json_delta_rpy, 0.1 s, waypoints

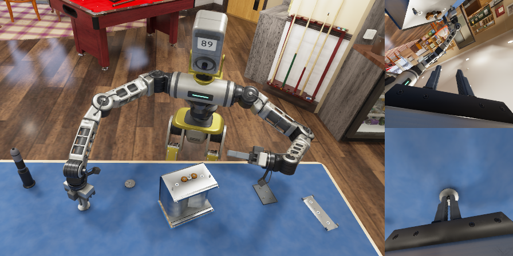R 565 -388 788, 0 0 -100, 27 96 0, 7. L 427 162 1091, -2 -100 -1, 72 -2 70, 37. Base. Camera 1137 60 1759, -77 -6 -63, -16 98 11

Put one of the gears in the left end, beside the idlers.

{"right": {"position": {"x": -0.6, "y": 0.9, "z": 1.6}, "rotation": {"roll": 0.2, "pitch": 0.3, "yaw": -0.4}, "grip": 0.00}, "left": {"position": {"x": 0.5, "y": -0.2, "z": -0.1}, "rotation": {"roll": -0.1, "pitch": 0.1, "yaw": 0.0}}}
